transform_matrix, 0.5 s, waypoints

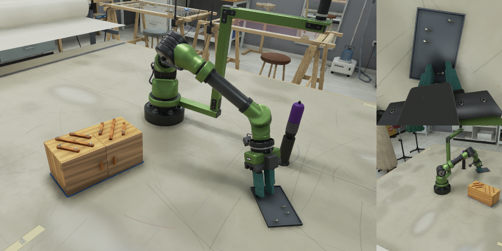R 214 509 779, 20 32 -93, 85 -53 0, 27. Camera 879 607 1348, -75 -42 -51, -52 85 6
matrix: 0.489 0.849 0.199 0.214 0.786 -0.528 0.322 0.509 0.378 -0.001 -0.926 0.779; gripper: 0.027

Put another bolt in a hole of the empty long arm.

matrix: 0.672 0.729 0.131 0.213 0.715 -0.685 0.141 0.511 0.192 -0.001 -0.981 0.799; gripper: 0.023
